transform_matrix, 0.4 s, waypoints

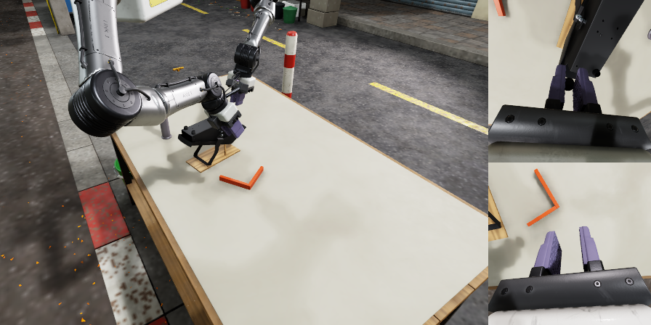R 339 -171 283, 41 24 -88, 80 -55 22, 28. L 285 88 256, -19 -11 -97, -92 37 14, 15. Base. Camera 541 -976 788, -16 78 -61, 98 21 0
right matrix: 0.432 0.802 0.411 0.339 0.798 -0.553 0.240 -0.171 0.420 0.224 -0.879 0.283; gripper: 0.028
left matrix: -0.343 -0.919 -0.195 0.285 -0.923 0.368 -0.114 0.088 0.176 0.141 -0.974 0.256; gripper: 0.015
base: 0.000 0.000 0.000

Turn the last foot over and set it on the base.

right matrix: 0.502 0.863 0.048 0.333 0.864 -0.504 0.019 -0.233 0.040 0.032 -0.999 0.288
left matrix: -0.505 -0.863 -0.006 0.255 -0.863 0.505 -0.003 0.104 0.006 0.004 -1.000 0.226; gripper: 0.000
